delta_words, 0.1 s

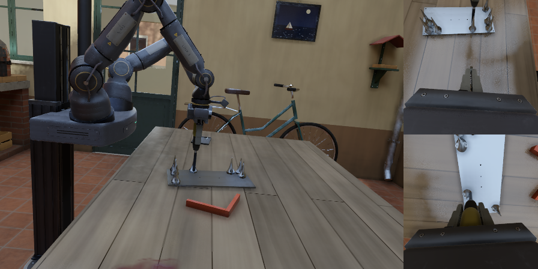R 9 276 1073, 0 100 -1, 14 0 -99, 35. L 8 292 1302, -2 79 -61, -100 -1 2, 2. Base. Camera 415, 2 23 97, 100 -9 0

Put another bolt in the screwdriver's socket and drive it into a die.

R left 1 up 3 tipaway 0 close 34 L right 0 close 1
